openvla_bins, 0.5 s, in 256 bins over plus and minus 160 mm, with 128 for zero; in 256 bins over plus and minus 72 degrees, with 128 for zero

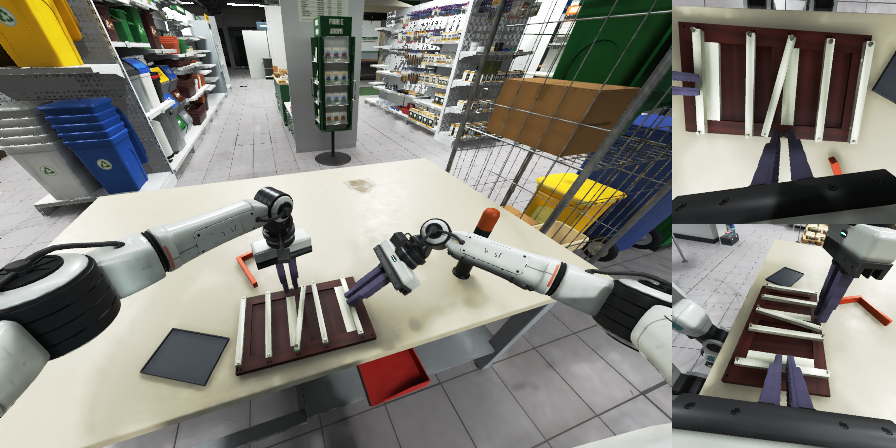R 40 188 574, -72 64 26, -25 -60 76, 8. L -123 166 608, 1 79 61, -90 28 -35, 14. Base. Head -16 38. Camera 539, 0 -79 -61

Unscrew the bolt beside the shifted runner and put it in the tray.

128 128 128 128 128 128 18 128 128 129 128 177 166 28 128 128 128 128 128
